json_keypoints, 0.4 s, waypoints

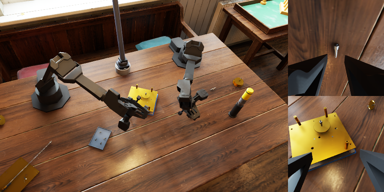R 390 -56 133, -42 60 -68, 82 57 0, 60. L 498 198 68, -2 42 -91, -100 -6 0, 22. Camera 937 -359 1001, -54 31 -78, 42 91 7
{"right": {"points": [440.7, -128.9, 214.3, 357.5, -78.9, 133.1, 423.4, -33.6, 132.8]}, "left": {"points": [501.3, 147.0, 176.9, 477.7, 196.4, 68.1, 519.3, 198.8, 68.2]}}

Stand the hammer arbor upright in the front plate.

{"right": {"points": [440.7, -128.8, 214.2, 357.5, -79.0, 132.9, 423.7, -33.6, 132.7]}, "left": {"points": [499.8, 149.9, 169.1, 476.3, 199.3, 60.3, 517.9, 201.7, 60.3]}}
